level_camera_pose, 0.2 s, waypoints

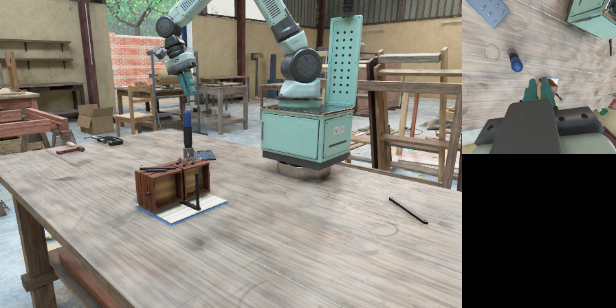R -146 90 1202, 30 94 -15, 89 -34 -31, 12. Camera 389, 0 26 97, 100 1 0
R464522551530594485589466469012

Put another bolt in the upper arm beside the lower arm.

R464526561532594491579468447012
